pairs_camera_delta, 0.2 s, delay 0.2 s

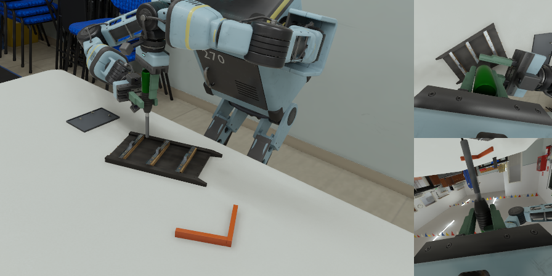R -166 -100 1200, 52 46 -72, 85 -21 48, 31. L -159 -129 1190, -12 87 47, -52 -46 72, 32. Base. Camera 1461, 8 -86 -50

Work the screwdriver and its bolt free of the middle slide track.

R: position x=+1 y=+0 z=+0 rotation rx=+0.0 ry=-0.2 rz=+0.0 grip=-31 | L: position x=+0 y=-1 z=-1 rotation rx=-0.1 ry=+0.0 rz=+0.0 grip=+20 | base forward=+0 left=+0 turn_left=+0.0
